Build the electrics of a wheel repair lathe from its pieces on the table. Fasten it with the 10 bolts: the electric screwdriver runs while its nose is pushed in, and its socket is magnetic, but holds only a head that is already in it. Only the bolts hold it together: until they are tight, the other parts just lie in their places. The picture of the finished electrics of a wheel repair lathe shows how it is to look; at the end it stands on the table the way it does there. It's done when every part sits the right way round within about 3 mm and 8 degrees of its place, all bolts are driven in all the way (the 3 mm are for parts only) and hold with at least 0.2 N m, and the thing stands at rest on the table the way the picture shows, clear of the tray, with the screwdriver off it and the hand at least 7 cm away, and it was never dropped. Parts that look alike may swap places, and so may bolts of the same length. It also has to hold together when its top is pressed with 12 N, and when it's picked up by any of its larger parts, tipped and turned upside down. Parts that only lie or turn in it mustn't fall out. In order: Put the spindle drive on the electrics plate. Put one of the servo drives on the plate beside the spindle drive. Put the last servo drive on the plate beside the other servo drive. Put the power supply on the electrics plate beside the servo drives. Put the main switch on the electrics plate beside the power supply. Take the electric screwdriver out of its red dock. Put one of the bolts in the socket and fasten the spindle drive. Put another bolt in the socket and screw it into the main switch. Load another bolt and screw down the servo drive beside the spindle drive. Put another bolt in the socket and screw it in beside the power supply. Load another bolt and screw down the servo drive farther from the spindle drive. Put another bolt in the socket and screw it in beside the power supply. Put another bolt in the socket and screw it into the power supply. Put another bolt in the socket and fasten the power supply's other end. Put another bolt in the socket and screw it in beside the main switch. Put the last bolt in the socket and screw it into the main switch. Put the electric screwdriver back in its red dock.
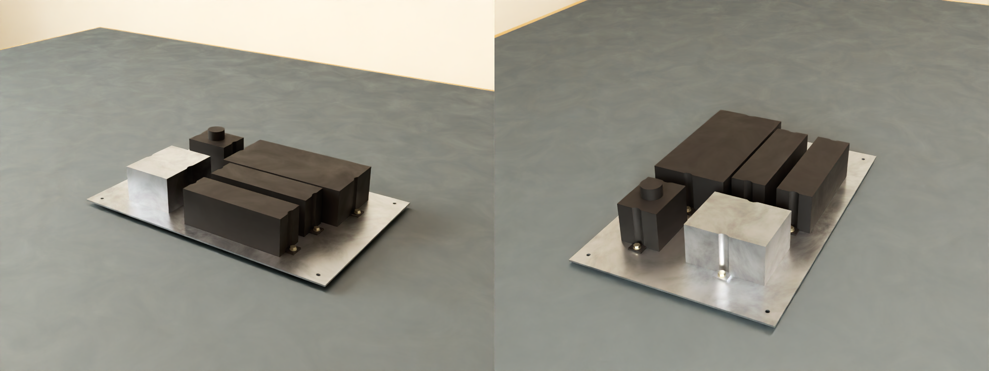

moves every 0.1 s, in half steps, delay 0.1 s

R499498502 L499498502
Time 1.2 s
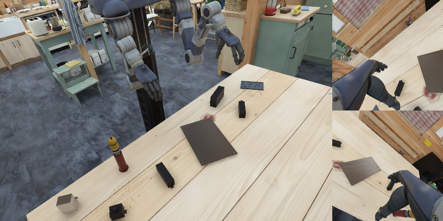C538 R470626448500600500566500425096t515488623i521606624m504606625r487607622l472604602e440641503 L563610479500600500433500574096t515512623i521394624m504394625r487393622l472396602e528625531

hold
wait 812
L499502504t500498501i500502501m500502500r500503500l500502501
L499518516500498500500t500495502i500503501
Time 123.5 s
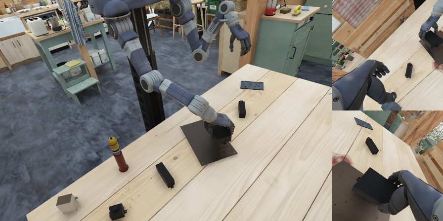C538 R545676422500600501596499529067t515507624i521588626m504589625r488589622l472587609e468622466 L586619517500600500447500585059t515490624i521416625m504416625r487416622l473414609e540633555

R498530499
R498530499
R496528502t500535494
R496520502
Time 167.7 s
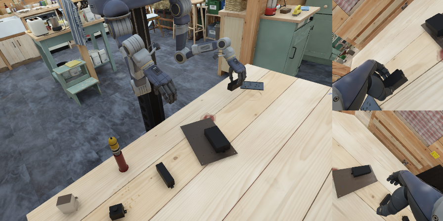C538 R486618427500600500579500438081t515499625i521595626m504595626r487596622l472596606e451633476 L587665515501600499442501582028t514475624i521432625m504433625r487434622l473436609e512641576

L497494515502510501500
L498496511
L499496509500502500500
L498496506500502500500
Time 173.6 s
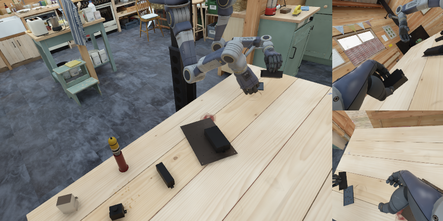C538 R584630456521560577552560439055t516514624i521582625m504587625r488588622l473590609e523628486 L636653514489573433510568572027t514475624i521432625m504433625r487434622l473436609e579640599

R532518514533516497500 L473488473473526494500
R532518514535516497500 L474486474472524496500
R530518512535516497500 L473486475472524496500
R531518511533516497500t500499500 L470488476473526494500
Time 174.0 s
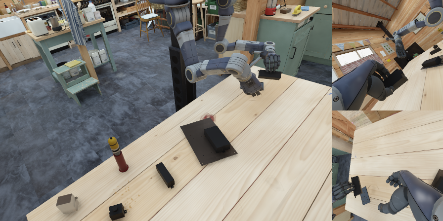C538 R592633459532537587547574452065t515507625i521587625m504587625r488588622l473590609e526628488 L630649508478558422525581553027t515475624i521432625m504433625r487434622l473436609e584641596

R530518512533514497500 L470488473473526494500
R530518512534514499500 L473486473472524496500
R529518514534516499500 L473488473472524496500
R529516514534516499500 L473488473473526494500
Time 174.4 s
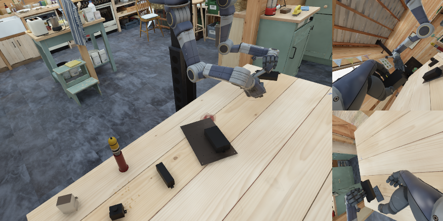C538 R599637462542513590543584467065t515506625i521587625m504587625r488588622l473590609e528629490 L623646501464542416536589529027t515475624i521432625m504433625r487434622l473436609e591640590

R530518517534516499500 L474486471473526494500
R530518517532516499500 L474486471473524494500
R526516515527514499500 L476488475476522496500
R522512510524510499500 L482490481481518497500
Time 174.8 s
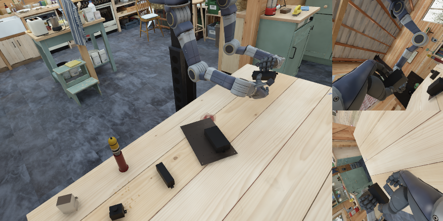C538 R606640464552492585541590484065t515506625i521587625m504587625r488588622l473590609e529630493 L617643495450527417543590504027t515475624i521432625m504433625r487434622l473436609e599638582

R516508508519508500500 L485492486485512497500
R510504507513506499500 L488494490489508498500
R506504506508504498500 L490494493494506498500r501504499
R504502505506504499500 L492496497497504498500
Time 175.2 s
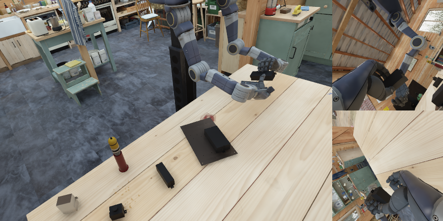C538 R609641466555482581541591492065t515506625i521587625m504587625r488588622l473590609e530631494 L614642492445520419544590493027t515475624i521432625m504433625r487435622l473436609e602637577

R502500504 L496496499497504498500
R501500503
R502498501500500500500
hold
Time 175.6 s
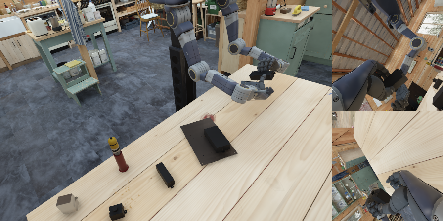C538 R610642466556480580541591493065t515506625i521587625m504587625r488588622l473590609e530631495 L614642492443520420545589490027t515475624i521432625m504433625r487435622l473436609e603636577

R499498502 L499498502
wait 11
Lm500510496
hold
hold
Lm500509496
hold
hold
hold
hold
hold
Li500520494
hold
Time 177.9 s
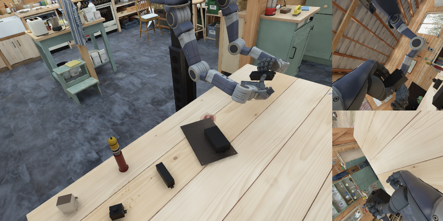C538 R610641466556481580541591493065t515506625i521587625m504587625r488588622l473590609e530631495 L614642492443520420545589491027t515475624i521432625m503433625r487435622l473436609e603636577

hold
Li499519494
hold
Lt502468488
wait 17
Lm501509497
hold
hold
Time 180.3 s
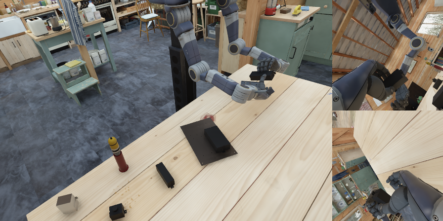C538 R610641466556481580541591493065t515506625i521587625m504587625r488588622l473590609e530631495 L614642492443520420545589491027t515475624i521432626m504433625r487435622l473436609e603636577

hold
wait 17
R505500518507506500500
R515500539516512501500
R519498544515512503500
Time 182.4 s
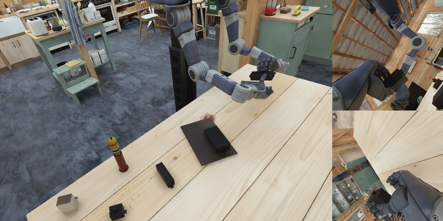C538 R612642469560476577541591497065t515506625i521587625m504587625r488588622l473590609e529633499 L614642491443520420545589491027t515475624i521432626m504433625r487435622l473436609e603636577

R518496535509508501500
R516494527
R515494522 Lr500503499
R509496515
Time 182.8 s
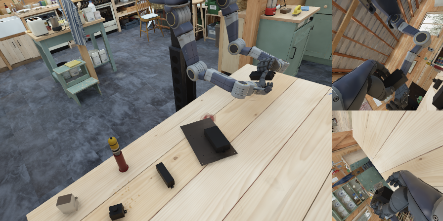C538 R616640475563474573540592499065t515506625i521587625m504587625r488588622l473590609e528635503 L614642492443520420545589491027t515475624i521432626m504433625r487435622l473436609e603636577

hold
hold
Rt500501500i500498500m500498500r500499500l500499500
Rt500509500i500490500m500490500r500490500l500491500
R499498502t500511500i500488500m500488500r500488500l500489500
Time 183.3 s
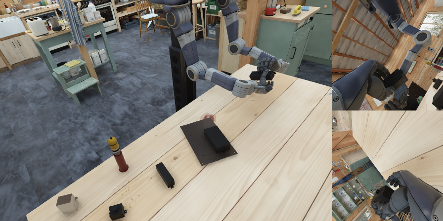C538 R617640476563474573540592499064t515507625i521586625m504586625r488587622l473588609e528635504 L614642492443520420545589491027t515475624i521432626m504433625r487434622l473436609e603636577

Rt500510500i500488500m500488500r500488500l500489500
Rt500510500i500488500m500488500r500488500l500489500
Rt500510500i500488500m500488500r500488500l500489500 Lt503468488i499520493
Rt500510500i500492500m500490500r500489500l500489500
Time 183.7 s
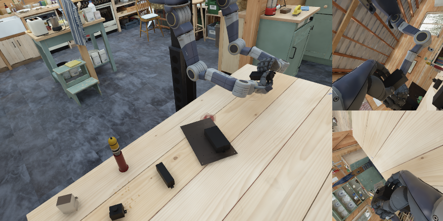C538 R617640476562474573540592499034t515520625i521570626m504570625r488571622l473573609e528635504 L614642492443520420545589491027t515475624i522432626m504433625r487434622l473436609e603636577

Ri500498500m500499500r500497500l500495500
Rt501515496i500494498m500498498r500497499l500497500
Rt502527491i499487496m500494497r500494498
Rt503533487i499482494m501490496l500498499
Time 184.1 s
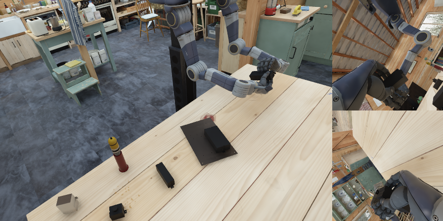C538 R617640476562474574540591499029t515523625i521567626m504568625r487568622l473566610e528635504 L614642492443520420545589490027t515475624i522432626m504433625r487434622l473436609e603636577

Rr501493498l500497499
Rt503534487i499479493m501488496
Rl500498500
Rm500488496
hold
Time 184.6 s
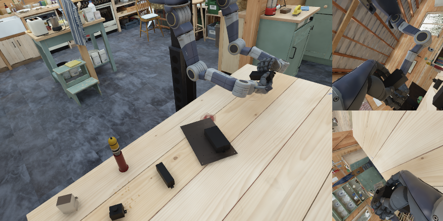C538 R617641476562474574540591498027t515524624i520566626m504567625r488567622l473565609e528635504 L614642492443520420544589490028t515475624i521432626m504433625r487434622l473436609e603636577

Rl501498500
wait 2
L499500502t501477493i499514496m500507498r500502499
Lt500493498i500504499m500502499r500501500
Lt500501500i500499500m500499500r500499500l500499500
Lt500502500i500498500m500498500r500498500l500497500
Lt500503500i500497500m500497500r500496500l500496500
Lt500505500i500497500m500496500r500495500l500494500
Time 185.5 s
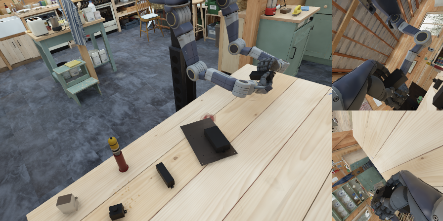C538 R617641476562474574540591498027t515524624i520566626m504567625r488567622l473564609e528635504 L614642492443520420545589490033t515477624i521428626m504430626r487432622l473434609e603636576

Lt500512500i500488499m500488499r500488500l500485500
Rt502534487 Lt500510500i500487499m500490499r500488500l500487500
Lt500506500i500493500m500494500
Li499500500l500495500
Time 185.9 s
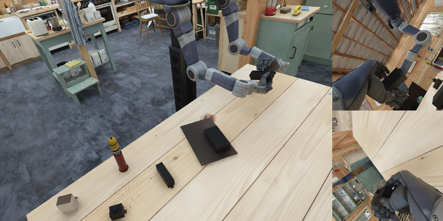C538 R617640476562474574540591499027t516524624i520566626m504567625r488566622l473564609e528635504 L614642492443520420545589491055t515488624i522416625m504419625r487419622l473420609e603636576

hold
Li500502500
Rt501534487
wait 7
Rt500534487
hold
Ri500480493
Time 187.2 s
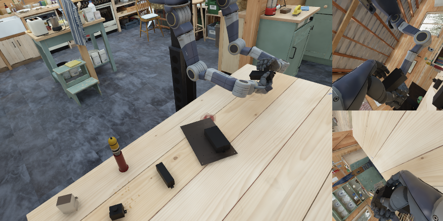C538 R617640476562474574540592499027t515524624i520566626m504567625r488566622l473564609e528635504 L614642492443520420545589491054t515488624i521419625m504419626r487418622l473416609e603636576

hold
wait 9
L505496510
L520490532
R496498499499500502500 L534486551502498501500
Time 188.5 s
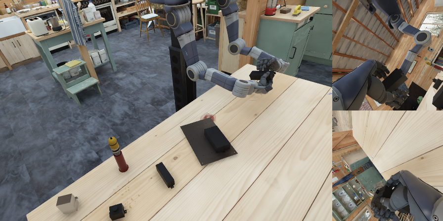C538 R617640476562474574540592499027t515524624i521566626m504567625r488567622l473564609e528635504 L615641493443520420545589490054t515488624i521419625m504419626r487418622l473416609e603637577

R488500497498502506500 L542480563503496502500
R475504486496506514500r500493498 L540478560509492501500
R457510474492510523500 L529482543519484503500
R445514464490512529500 L519484526526478505500
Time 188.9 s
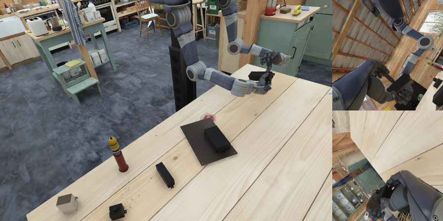C538 R613642474566481572533594495027t515524624i521566626m504567625r487566622l473564609e526635504 L624638505448524418544590498054t515488624i521419625m504419626r487418622l473416609e600638583

R441516462489514531500 L516484520526476505500
R443516463488514533500 L516484520526476505500
R444516466490514534500 L516484520526476505500
R444514466490514534500 L517484521524476506500
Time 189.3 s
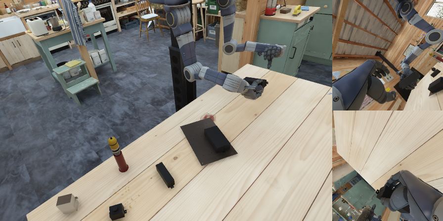C538 R601646465576504565508598484027t515524624i521566626m504567625r487566622l473564609e523636504 L629635510461539417539589524054t515488624i521419625m504419626r487418622l473416609e593640589

R443514467488512533500 L517486521524476506500
R441516466489512531500 L517486521527476506500
R443516463489514531500t500533487 L519484522528476504500
R444514461488514533500 L519482522526476505500
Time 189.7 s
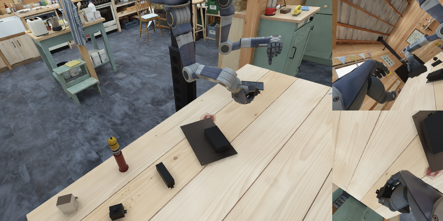C538 R588651457578528556482596477027t515524624i521566626m504567625r487566622l473564609e522636502 L633633514474555420528583548054t515488624i521419625m504419626r487418622l473416609e588641593

R444516461490512534500 L519482522526476505500
R445516464490512534500 L519484522526476505500
R446518465488514533500t500534488 L520486520526476505500
R448516463488514533500r501493497 L518486519526476505500
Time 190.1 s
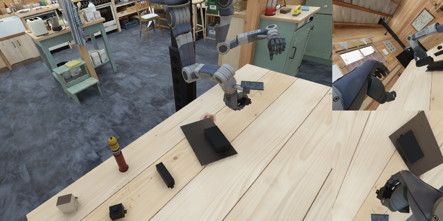C538 R576656448573552545456586472027t515524624i521566625m504566625r487566622l473564609e521635499 L638630519486569429514572568054t515488624i521419625m504419626r487418622l473416609e586641594

R448516463489514531500 L518484519527478503500
R448514463489514531500e490494482 L520484520528478504500
R446514462488514533500r501494498 L520484520527476506500
R444514461490512534500i499481494 L518484519526476505500
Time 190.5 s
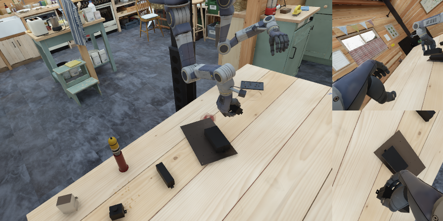C538 R564660439562572532434570471027t514523624i521565625m504566625r487566622l473564609e519634496 L643627523495582443499557582054t515488624i521419625m504419626r487418622l473416609e588641592

R446516462490512534500 L518484519527476503500
R446518465488514533500t501534488 L520486520527476503500
R448518466488514533500 L520486520526476505500
R448518466488514533500t501533488m500490496 L520484520527476506500
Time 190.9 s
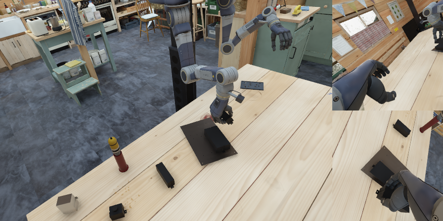C538 R552665430544587520416548474027t514523624i521565626m504566625r488567622l473564609e519633493 L648625528501592460481539590054t515488624i521419625m504419626r487418622l473416609e595640589

R449518464488514533500i500482494 L521484519527476506500
R449520462488514533500t501532489 L521486519526478505500
R448518463488514533500l500499500 L521486519527478503500
R451514468490512529500i499483494 L520486518527478503500
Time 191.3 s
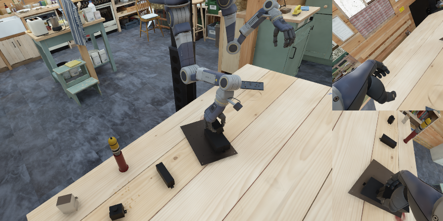C538 R540670421523597508405524480027t514523624i522565626m503566625r488567622l473563609e518631490 L653622533502598480463519591054t515488624i521419625m504419626r487418622l473416609e605637583

R460514474491510525500 L516488515521480504500
R469512478491510521500t502532489 L513490513517484504500
R477508485495508516500 L511492509513490502500
R482502491495504511500 L507494507509494501500
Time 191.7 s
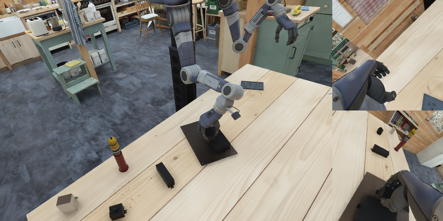C538 R531673414505600501401505487027t514523624i522565626m503566625r488567622l473563609e519629487 L657619536501600495450505587054t515488624i521419625m504419626r487418622l473416609e612634578

R487500494497502508500 L505496508506496502500
R492500497499502504500 L503496507503496499500
R496500499
L499500502502500501500
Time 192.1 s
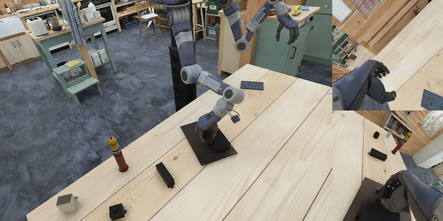C538 R528674413500600499401500489027t514523624i522565626m503566625r488566622l473563609e519629486 L658619537501600499447501585054t515488624i521419625m504419626r487418622l473416609e613633577

L499500502502500501500
R499498502
hold
Ri498482494
hold
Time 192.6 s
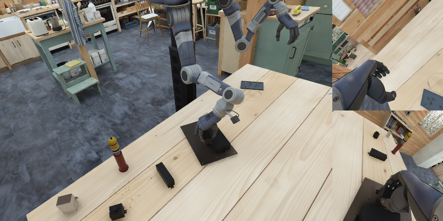C538 R528674413500600499401500489027t514523624i522565626m503566625r488566622l473563609e519629486 L658619537500600500447500585054t515488624i521419625m504419626r487418622l473416609e613633577

Rt502533489
Rl499500500
Rr500495498l500499500
Rl500498500
hold
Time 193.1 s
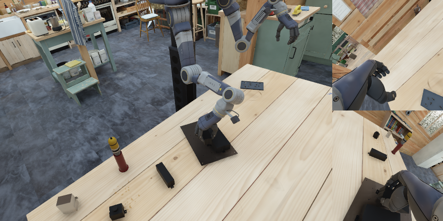C538 R528674413500600499401500489027t514523624i520565626m503566625r487566622l473562609e519629486 L658619537500600500447500585054t515488624i521419625m504419626r487418622l473416609e613633577

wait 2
Rt502532489
hold
Rr501496499l499499500
hold
Rl499500500
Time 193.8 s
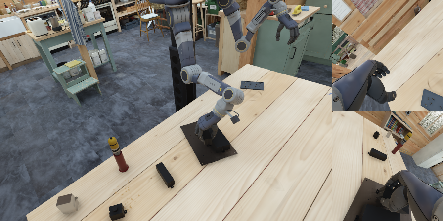C538 R528674413500600499401500489027t515523624i520565626m503566625r488566621l472561609e519629486 L658619537500600500447500585054t515488624i521419625m504419626r487418622l473416609e613633577

hold
hold
Ri500482494l501500500
hold
Rl501499500
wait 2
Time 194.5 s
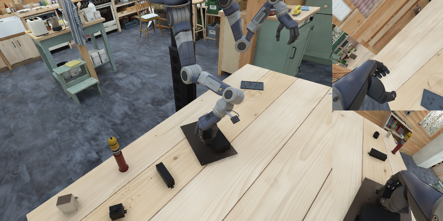C538 R528674413500600499401500489027t515523624i521565626m503566625r488566622l473561610e519629486 L658619537500600500447500585054t515488624i521419625m504419626r487418622l473416609e613633577

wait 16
Rl500499500
hold
hold
Rl500500499
R499498502
R494508501503500499500
R489520498507498500500l500499500
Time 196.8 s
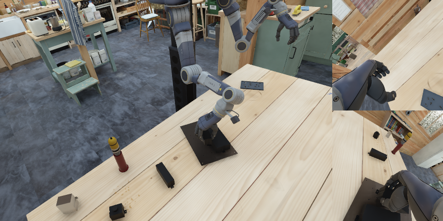C538 R528675413500600500401500489027t515523624i521565626m503566625r488566622l472561609e519629486 L658619537500600500447500585054t515488624i521419625m504419626r487418622l473416609e613633577

R489528498507498500500
R494530498503500499500
R497526501
R501522503
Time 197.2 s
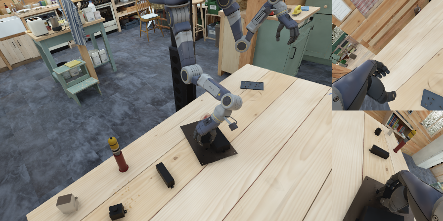C538 R527682412501600503401501488027t515523624i521565626m503566625r488566622l472561609e519628485 L658619537500600500447500585054t515488624i521419625m504419626r487418622l473416609e613633577

R501516503
R501512503
R499506502
R498504503
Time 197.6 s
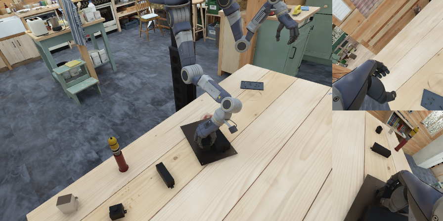C538 R527685412500600503401501488027t515523624i521565626m503566625r488566622l472561609e520628485 L658619537500600500447500585054t515488624i521419625m504419626r487418622l473416609e613633577

R499502502m501490497r500497499
R499500502
hold
Rt502531490
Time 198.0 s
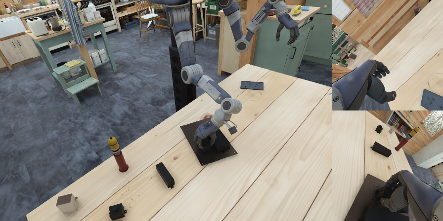C538 R527686412500600503401501488027t515523624i521565626m504566626r488566622l473560609e520628485 L658619537500600500447500585054t515488624i521419625m504419626r487418622l473416609e613633577

Ri499483494
Rt501530490
Rm501491496
hold
Rt502531490
Rm500490496
Rt502532489i500482494
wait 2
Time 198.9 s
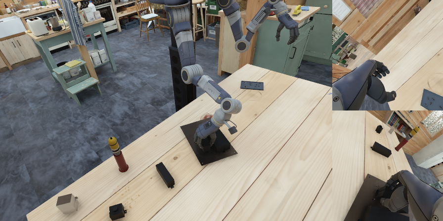C538 R527686412500600503401501488027t515523624i521565626m504566626r488566622l473560609e520628485 L658619537500600500447500585054t515488624i521419625m504419626r487418622l473416609e613633577

hold
Rt502531490i499483494
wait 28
R501500503
R502502504501502498500
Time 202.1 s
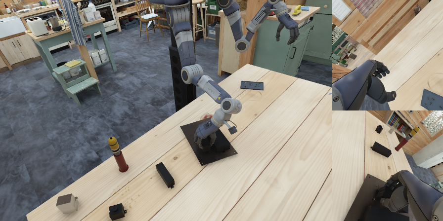C538 R527686412500600503401501488027t515523625i522565626m504566626r488566622l473560609e520628485 L658619537500600500447500585054t515488624i521419625m504419626r487418622l473416609e613633577

R503506507499502497500
R501508506t503532490
R501508503
hold
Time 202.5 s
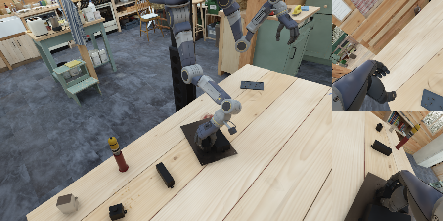C538 R527688413501600503401502489028t515523625i522565626m504566626r488566622l473560609e520628485 L658619537500600500447500585054t515488624i521419625m504419626r487418622l473416609e613633577

Rt502531490
hold
hold
Rt502530490r500497499
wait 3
Rt502523494i499487496m501492497r500498500
Rt501518496i499490497m501493497r500499500
Rt501514497i499491498m500494498
Rt501512497i499493498m500495498l500501500
R499498502500504500500t501511498i500494498m500496498r500499500
